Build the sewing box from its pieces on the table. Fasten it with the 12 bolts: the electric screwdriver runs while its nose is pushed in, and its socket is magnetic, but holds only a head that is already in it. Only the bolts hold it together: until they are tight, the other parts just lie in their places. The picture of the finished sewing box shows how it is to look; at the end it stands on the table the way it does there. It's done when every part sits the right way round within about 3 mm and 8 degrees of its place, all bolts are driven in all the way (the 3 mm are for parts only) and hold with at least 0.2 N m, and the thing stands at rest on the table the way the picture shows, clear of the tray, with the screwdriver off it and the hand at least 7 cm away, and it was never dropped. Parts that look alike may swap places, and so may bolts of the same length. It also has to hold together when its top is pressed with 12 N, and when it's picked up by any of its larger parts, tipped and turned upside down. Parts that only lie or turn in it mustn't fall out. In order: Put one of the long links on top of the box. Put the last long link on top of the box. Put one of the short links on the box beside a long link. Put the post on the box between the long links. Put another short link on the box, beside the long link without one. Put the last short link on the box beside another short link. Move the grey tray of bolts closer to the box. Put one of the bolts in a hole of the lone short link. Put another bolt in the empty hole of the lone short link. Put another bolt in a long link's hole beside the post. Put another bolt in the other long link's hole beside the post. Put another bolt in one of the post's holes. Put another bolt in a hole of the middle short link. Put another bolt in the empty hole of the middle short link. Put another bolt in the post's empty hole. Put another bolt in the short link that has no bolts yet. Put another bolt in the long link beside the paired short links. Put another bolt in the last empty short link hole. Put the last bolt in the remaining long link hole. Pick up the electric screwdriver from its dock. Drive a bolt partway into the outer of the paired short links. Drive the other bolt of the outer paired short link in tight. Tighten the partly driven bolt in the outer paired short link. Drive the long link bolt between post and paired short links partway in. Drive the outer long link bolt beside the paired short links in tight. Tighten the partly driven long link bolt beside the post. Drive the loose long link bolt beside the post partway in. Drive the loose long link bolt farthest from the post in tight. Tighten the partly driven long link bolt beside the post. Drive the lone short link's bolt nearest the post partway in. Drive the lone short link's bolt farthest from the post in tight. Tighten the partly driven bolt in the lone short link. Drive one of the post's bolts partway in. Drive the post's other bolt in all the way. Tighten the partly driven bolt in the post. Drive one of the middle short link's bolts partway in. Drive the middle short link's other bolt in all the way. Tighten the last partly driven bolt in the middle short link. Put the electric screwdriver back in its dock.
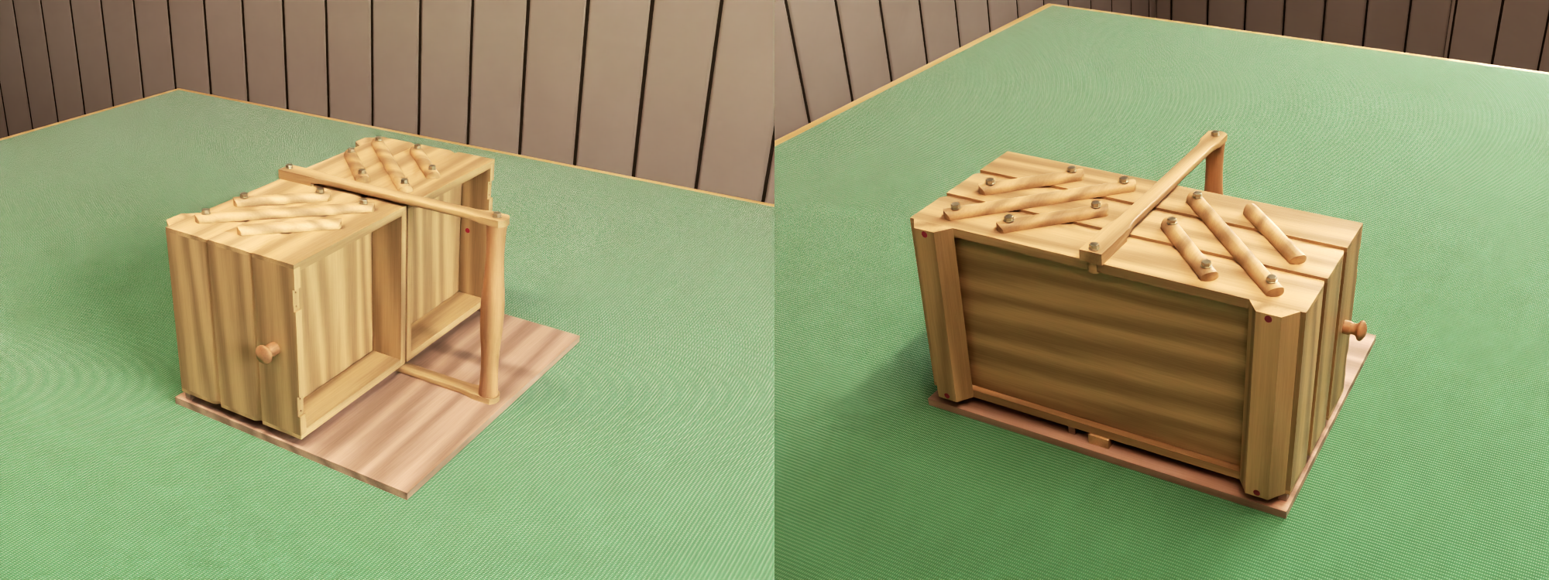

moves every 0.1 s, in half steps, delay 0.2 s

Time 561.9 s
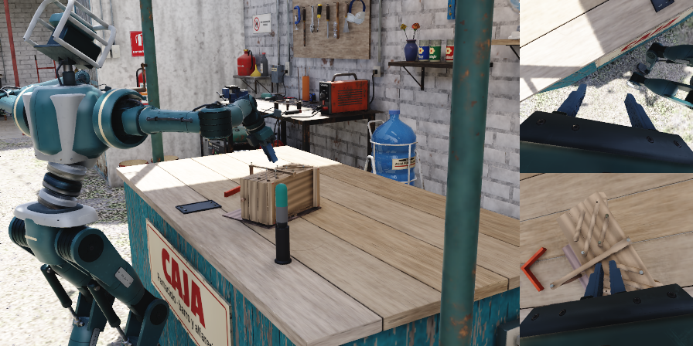C514 R503600701539591517542499409012e470552619 L334584798533594491474500403069e251550772

R450496531496534520500
R448498532496534520500e515484556
R448500532496534520500
R448500532499532520500
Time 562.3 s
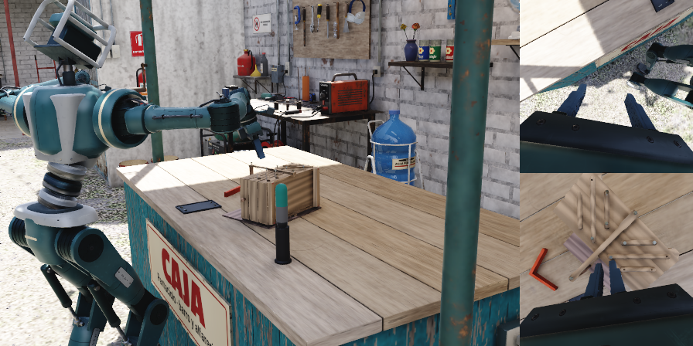C514 R493599708528596505519500402012e474550631 L334584798533594491474500403069e251550772

R450502531499532520500
R451502535500534521500
R451500535501534520500
R450500533504534520500
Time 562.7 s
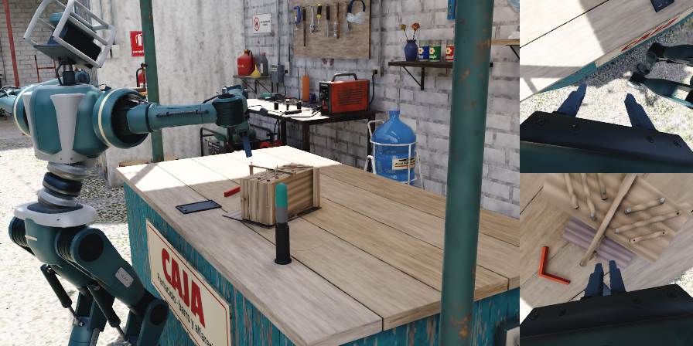C514 R482598715515599498495499400012e475549641 L334584798533594491474500403069e251550771

R451506532504532520500
R451516535506532519500
R451526538506532519500
R448538538509534519500e500510518
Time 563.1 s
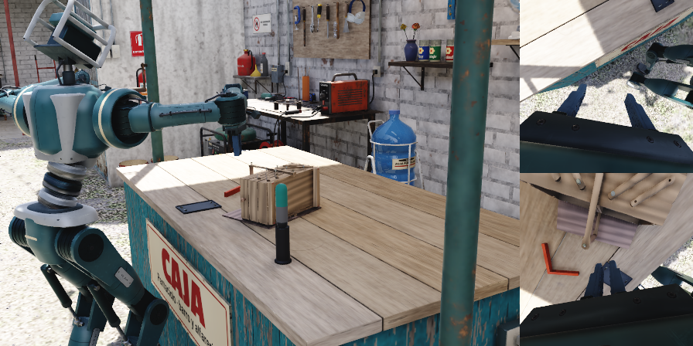C514 R473599723500600499471499404012e476550647 L334584798533594491474500403069e251550771

R449556536510534518500
R452570536510532518500
R453582538510532518500
R453584538512534516500
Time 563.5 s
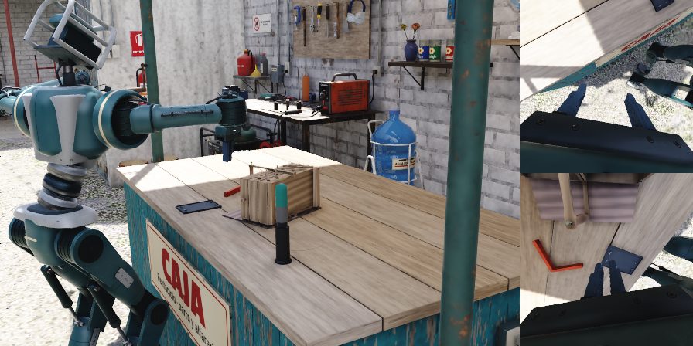C514 R462608731488599506449499414012e476553651 L334584799533594491475500403069e251551772

R452584539513534515500
R453584541515532514500
R456582538515530511500
R462578533514526509500
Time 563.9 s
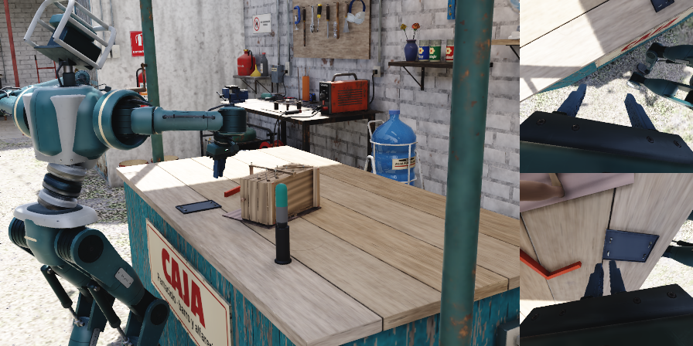C514 R453626739479596518430498429012e476562654 L334584799533594491475500403069e251550772

R477566520509518508500
R491552508505508503500e495518510
R498536501
R500522500
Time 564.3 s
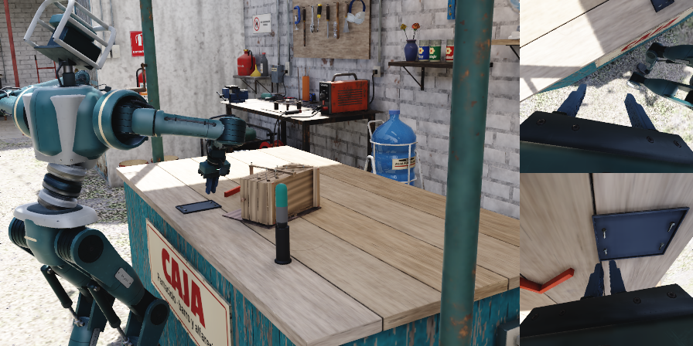C514 R447641745477593529419498441012e475569657 L334584799533594491474500403069e251550772

R499516498
R496510498
R493506498
R492502497
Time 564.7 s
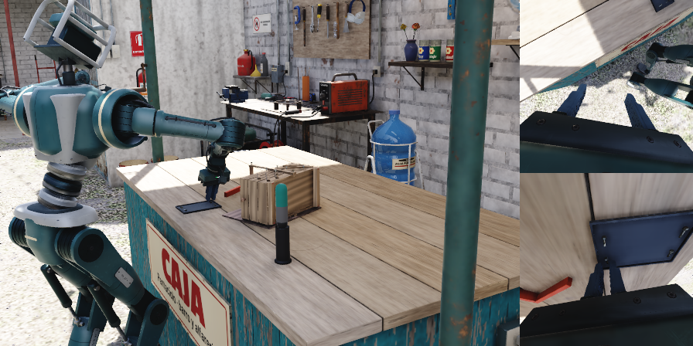C514 R447646744477593529419499441012e474570657 L334584799533594491474500403069e251550772

R490500495
R492496494
R497490497500504500500
R503484500500508500500
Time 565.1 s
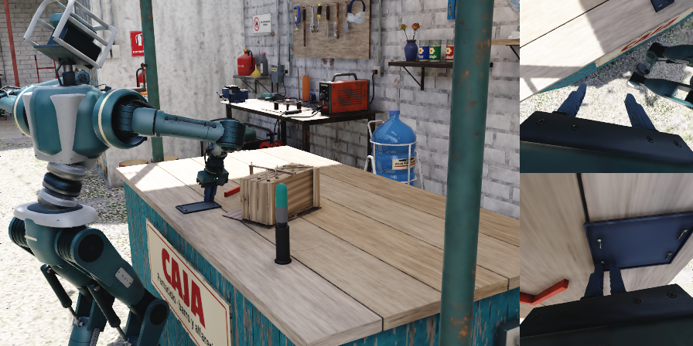C514 R445646744477593529419499441012e474570657 L334584799533594491474500403069e251550772

R504480502500518500500
R501482502500526500500
R490486506500520500500e492540485
R490490506501512502500e479584476
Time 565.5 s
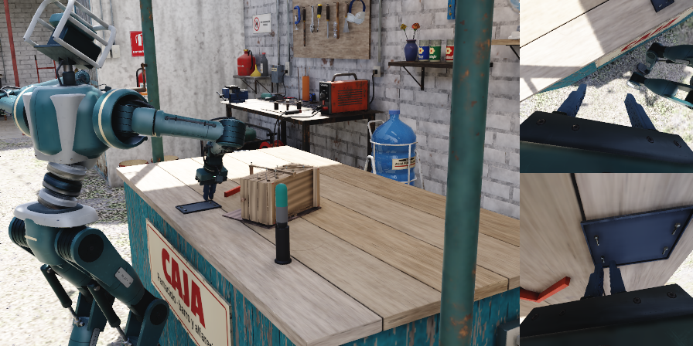C514 R445643743480593531414499449012e475568656 L334584799533594491474500403069e251550772

R507498496500512500500e471594467
R516500491499510498500e480558475
hold
hold
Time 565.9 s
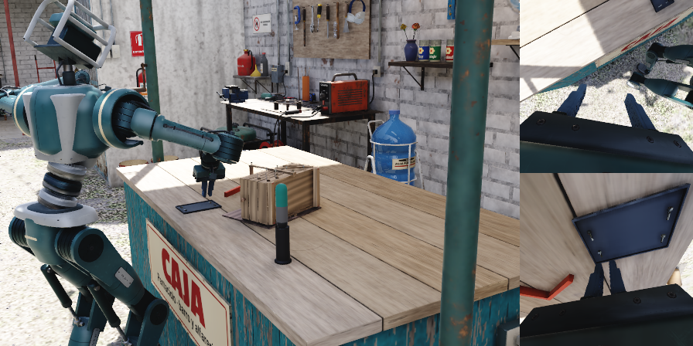C514 R446641743484593533409499459012e470584650 L335584799533594491474500403069e251550772

hold
hold
hold
hold
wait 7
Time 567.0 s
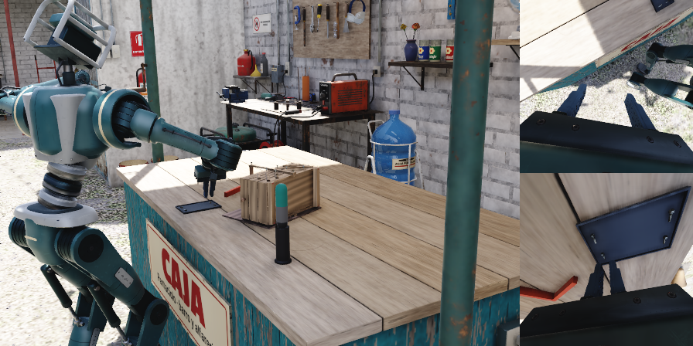C514 R446641743484593533409499459012e470584650 L334584799533594491474500403069e251550772

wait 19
R501504502500498500500
R501512504500494500500
R502518506500492500500
R504518505500494500500
R504516502500496500500
R500514500
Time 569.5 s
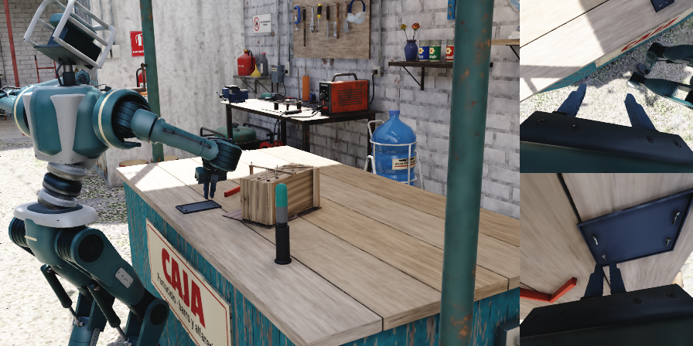C514 R446644744483593532410499456012e470585651 L334584799533594491474500403069e251550772

R497510500
R496504498
R495498497
R493496495
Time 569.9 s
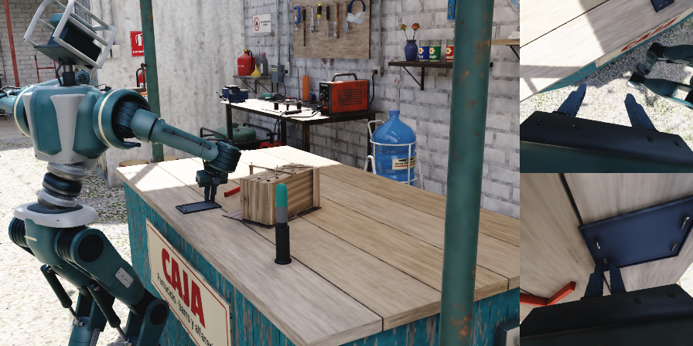C514 R446646744482593532411499454012e469586651 L334584799533594491474500403069e251550772

R495492497500502500500
R499486498500508500500
R500484503500512500500e492516494
R500484503500516500500e468560488
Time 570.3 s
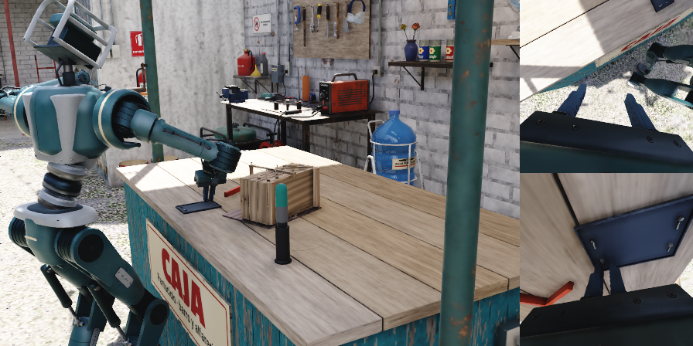C514 R445645743483593532410499455012e470586651 L334584799533594491474500403069e251550772

R501488502500520500500e441600487
R506490498500522500500e437598491
R507494496500518500500e449570497
R504496499500510500500
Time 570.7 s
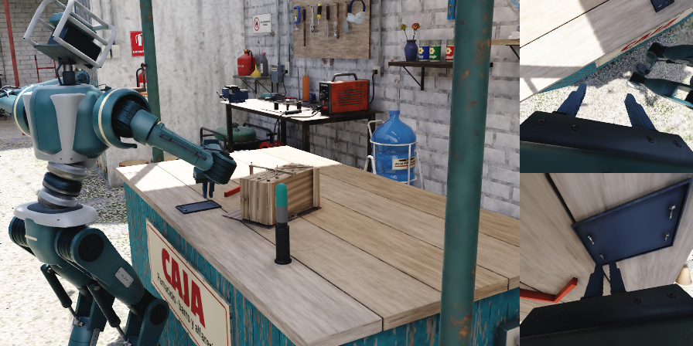C514 R445642744487593534406499467012e460601649 L334584798533594491474500403069e251550772

Re487514501
hold
hold
hold
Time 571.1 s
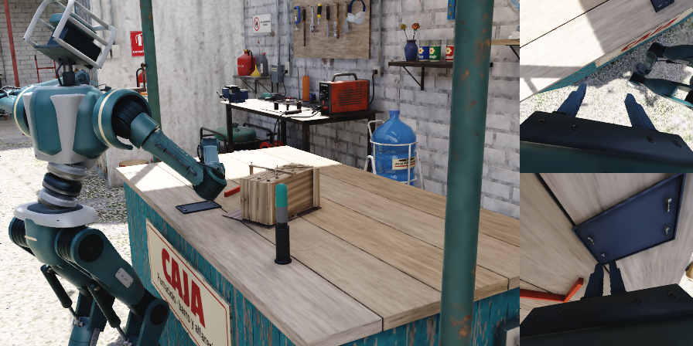C514 R446641743489593535404499473012e456606649 L335584799533594491475500403069e251550772

hold
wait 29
R500502500500494500500
R501506502500488500500
R503510503500478500500
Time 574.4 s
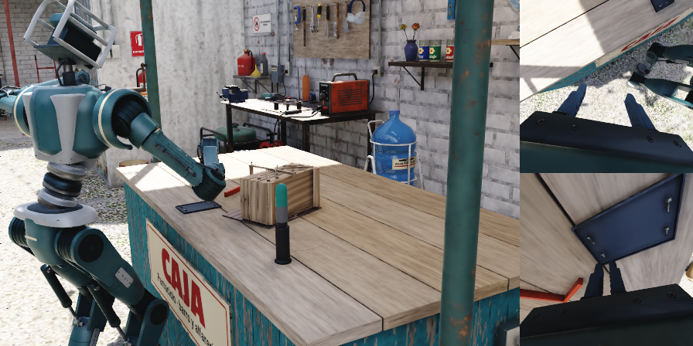C514 R446641743489593535404499473012e456606649 L334584799533594491474500403069e251550772

R503514503500474500500
R503514503500478500500
R501514502500486500500
R500512503500492500500
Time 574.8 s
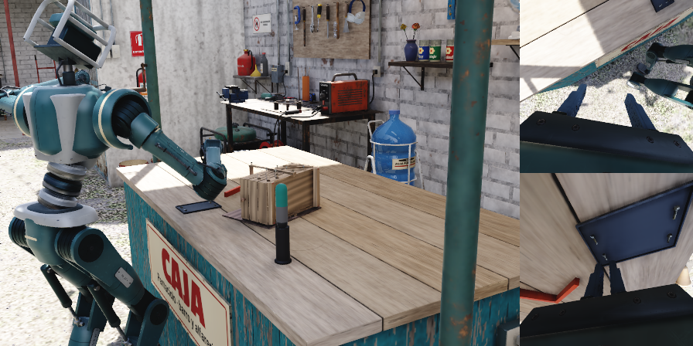C514 R447643744484593533409499458012e457605650 L334584799533594491474500403069e251550772

R500512500
R496508498
R493504495
R490498495
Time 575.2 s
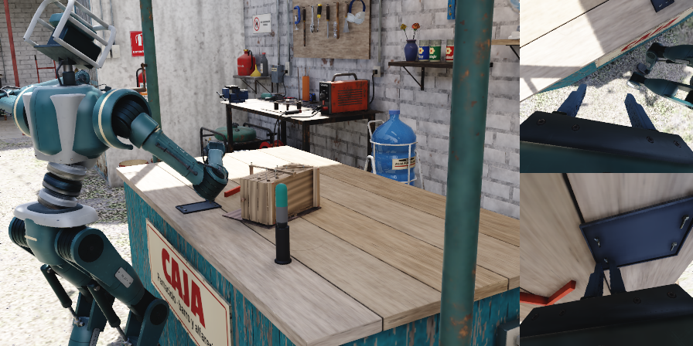C514 R447646744482593532411499454012e457606650 L334584799533594491474500403069e251550772

R493496495500502500500
R497490497500504500500
R502484499500510500500
R503480500500520500500
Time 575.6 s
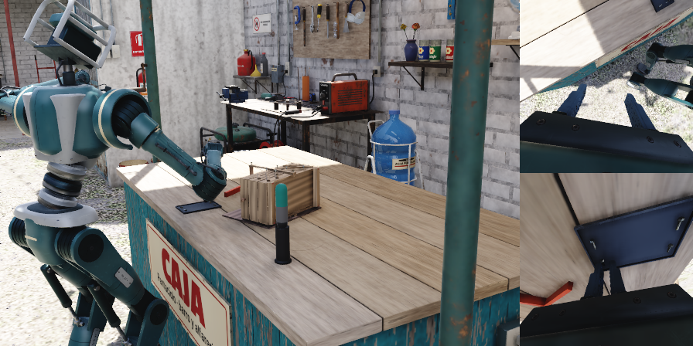C514 R445646743482593532411499454012e457606649 L334584799533594491474500403069e251550772

R506482500500526500500
R503488500500524500500
R503492500500516500500
R501496502500508500500
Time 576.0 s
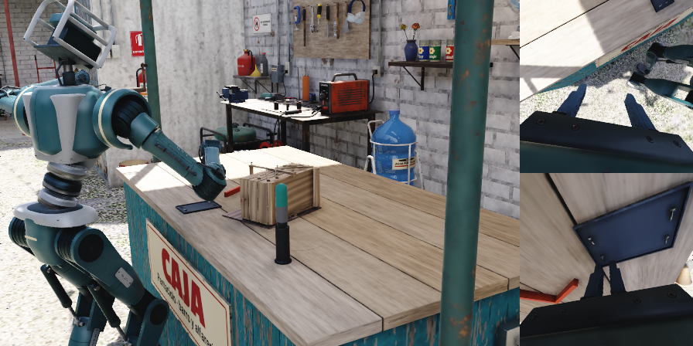C514 R446642743487593535405499468012e456606649 L334584799533594491474500403069e251550772

hold
R500500500
hold
hold
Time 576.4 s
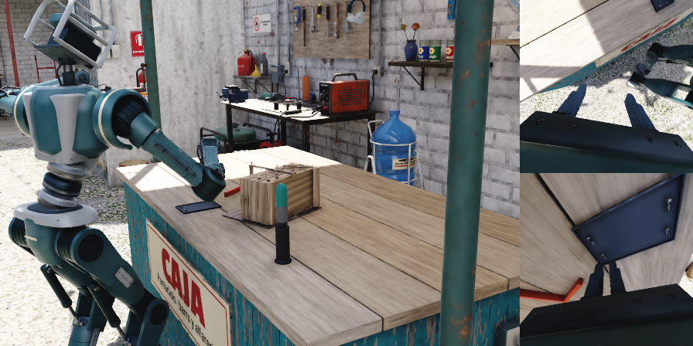C514 R446641743489593535404499473012e456606649 L334584799533594491474500403069e251550772

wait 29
R500500500504498502500
R501502502510494502500
R501508502518490505500
R500510500524486509500
R502510499526484512500
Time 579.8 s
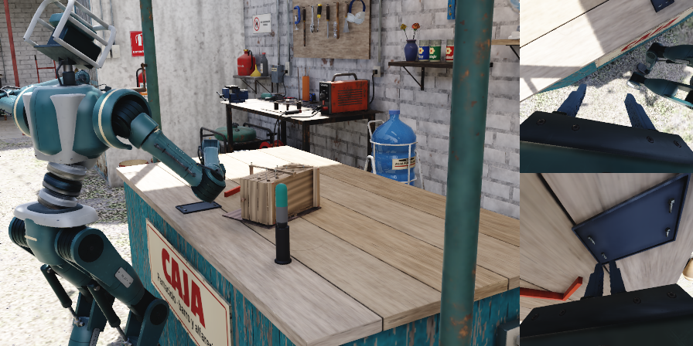C514 R446642743486590541405499469012e456606645 L334584799533594491474500403069e251550772

R503508500526482512500
R504506499526484512500
R504506499525486510500
R503508497517490507500
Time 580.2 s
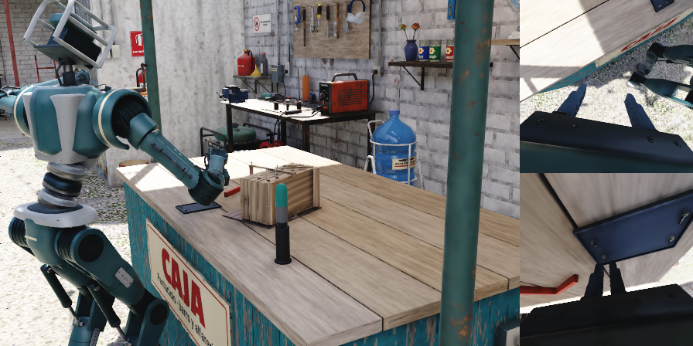C514 R447643743473579554410498457012e455606637 L334584799533594491474500403069e251550772

R502510499508496503500
R500512500
R500512500501500502500
hold
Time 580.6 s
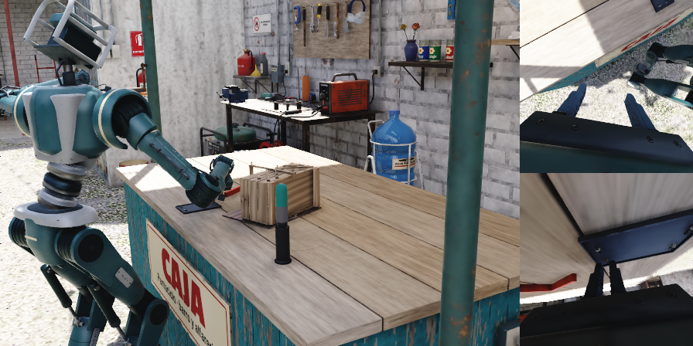C514 R447645743468574560411499453012e453607634 L334584799533594491474500403069e251550772

hold
R500506500497500500488
hold
hold
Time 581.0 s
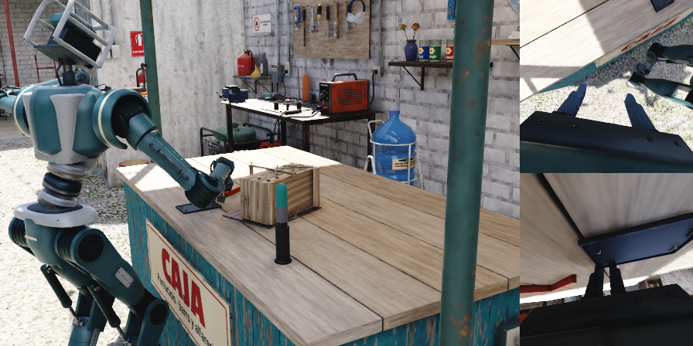C514 R448645743468573560412500453007e453607634 L334584798533594491474500403069e251550772

hold
hold
hold
hold
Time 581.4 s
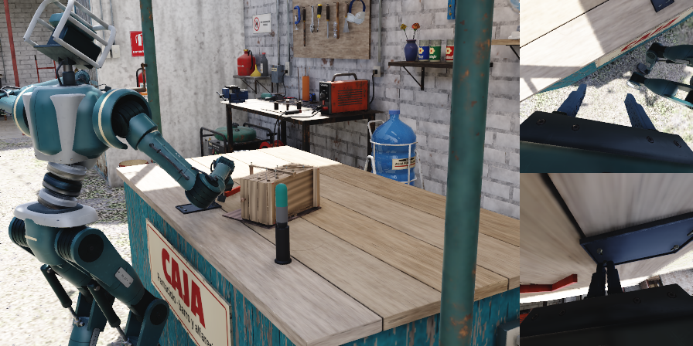C514 R448645743468573560412499453006e453607634 L334584798533594491474500403069e251550772

hold
hold
hold
hold
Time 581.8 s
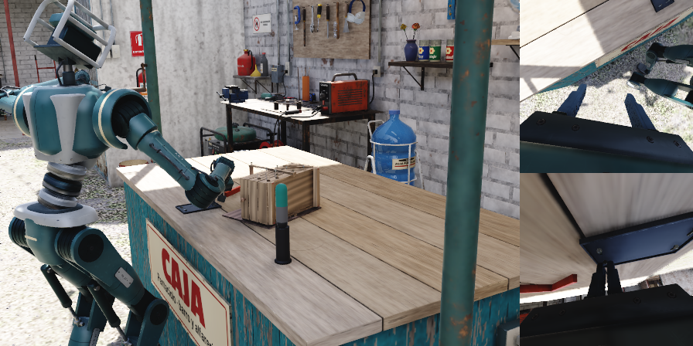C514 R447645743468573560412499453006e453607634 L334584798533594491474500403069e251550772

hold
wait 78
R497504497
R497502497
R497500497
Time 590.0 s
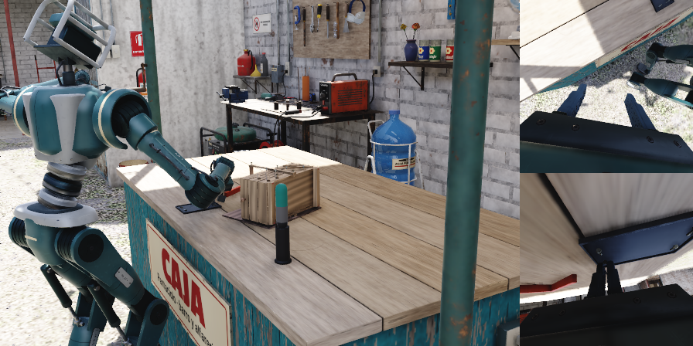C514 R447645743468573560412499453006e453607634 L334584798533594491474500403069e251550772

R497500497
R496500495
R495500497
R496500498
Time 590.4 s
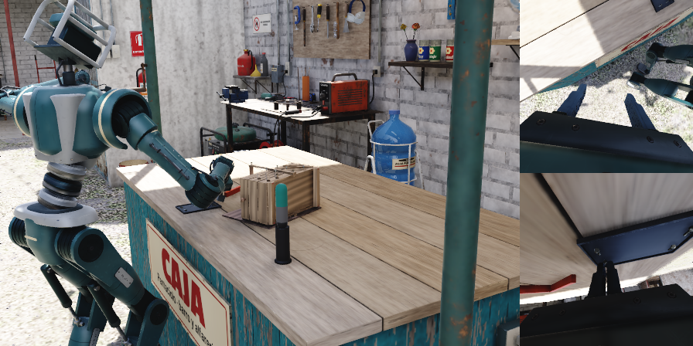C514 R447645742468574559412499453005e453607634 L334584799533594491474500403069e251550772

R497500500
R497500500500500500515
R500500500500500500508
R500500500
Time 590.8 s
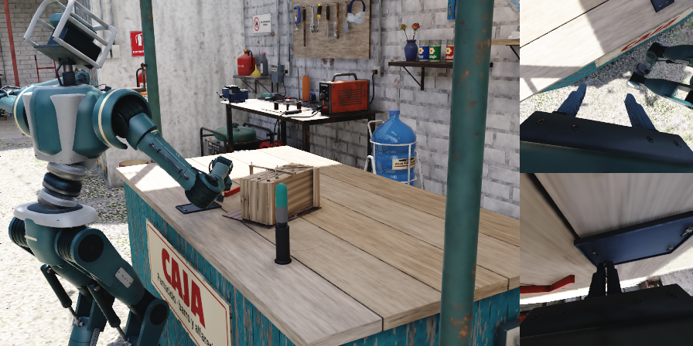C514 R446645742468574559412499453010e453607633 L334584799533594491474500403069e251550772

hold
R500496500
R500490500
R500486500495500497500
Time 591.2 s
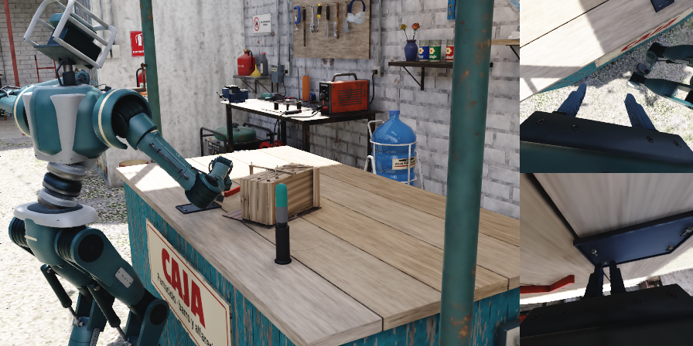C514 R446645742468574559412499453013e453607633 L334584799533594491474500403069e251550772

R498488501486500493500
R498492501480500489500
R497494503474500485500
R498494501471500485500
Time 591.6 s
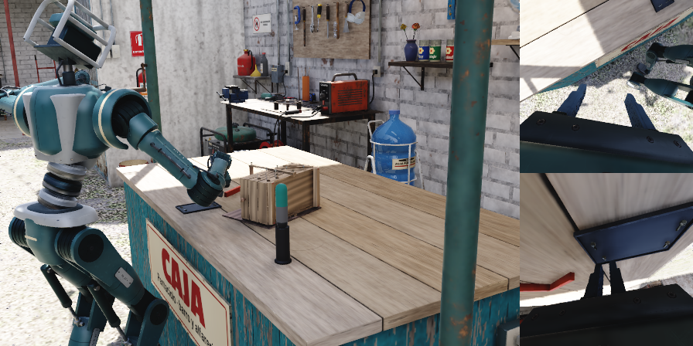C514 R446643742471580553412499453013e455606637 L334584799533594491474500403069e251550772

R498494501471500485500
R498494501475500487500
R500494500484500490500
R500496500490500495500
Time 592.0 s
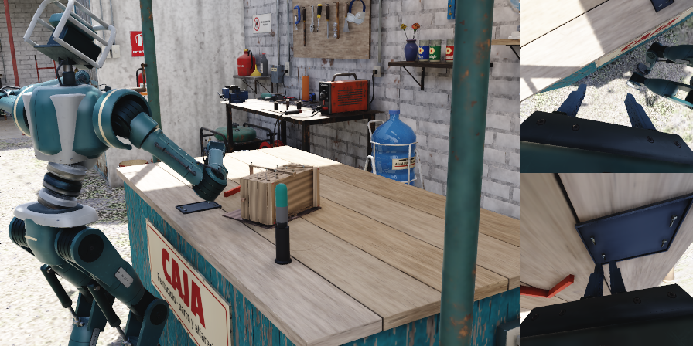C514 R445642743480591536411499454013e458604647 L334584799533594491475500403069e251550772

hold
hold
R500500500
hold
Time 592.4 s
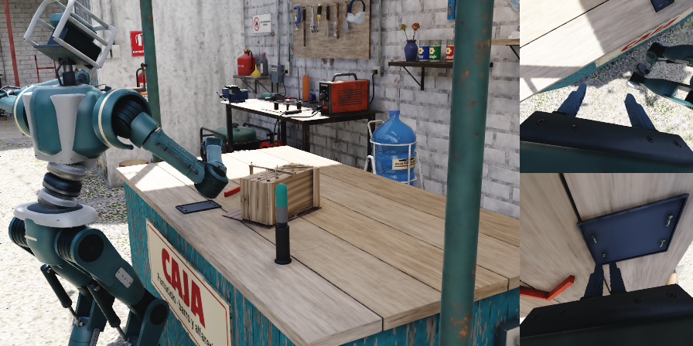C514 R445641743482593532411499454013e458604649 L334584799533594491474500403069e251550772

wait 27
R500502500503500500500
R501504502508500503500
R503506500515500508500
R503508497523500514500
R503510500530500516500
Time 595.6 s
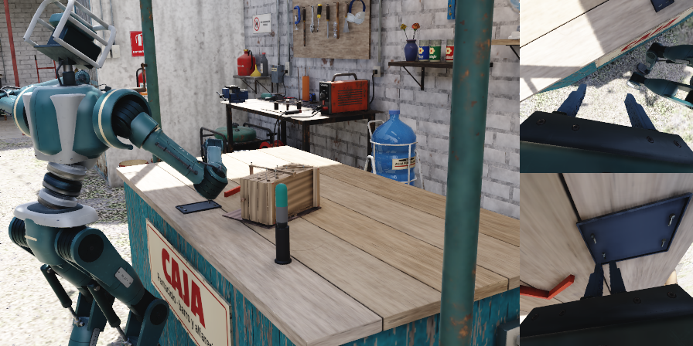C514 R445642743479591537411499454013e458604646 L334584799533594491474500403069e251550772

R503510500533500516500
R503510500529500515500
R503510500520500511500
R503512500512500505500
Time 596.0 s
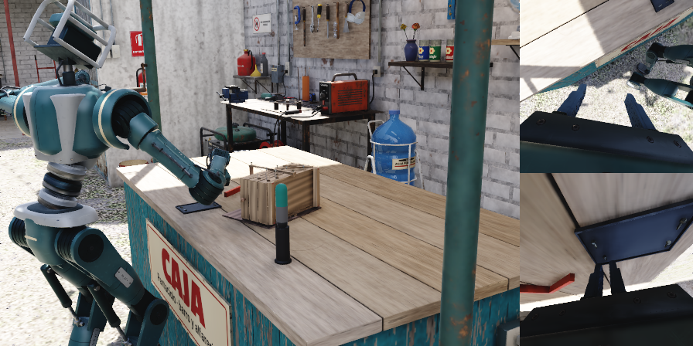C514 R446643743470578555412499453013e455606636 L334584798533594491474500403069e251550772

R502514499
R500512500501500502500
hold
hold
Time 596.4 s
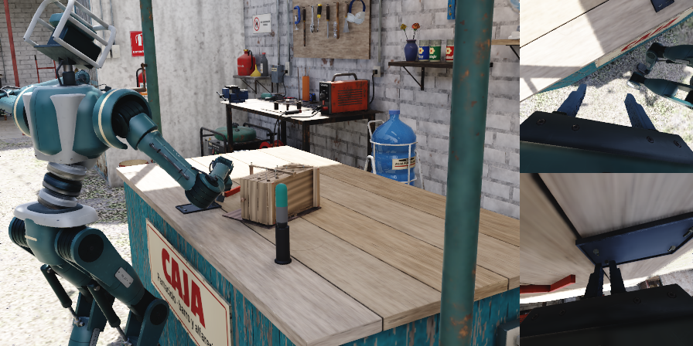C514 R446646743468573560412499453013e453607634 L334584798533594491474500403069e251550772

hold
R500500500500500500488
hold
hold
hold
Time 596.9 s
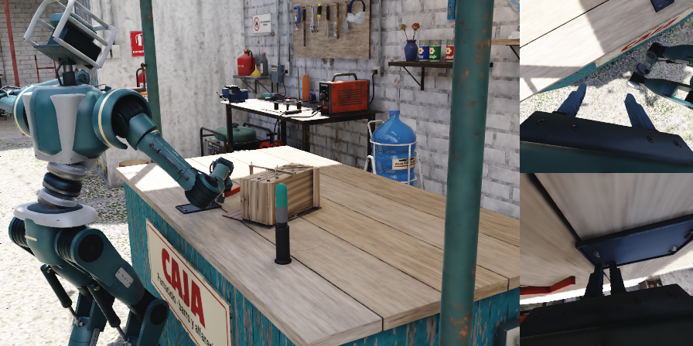C514 R446646743467573560412499453007e453607634 L334584799533594491474500403069e251550772

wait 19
R500500500499498498500e506492500
R498496501499496498500
R497492503499494498500
R495488507496492498500
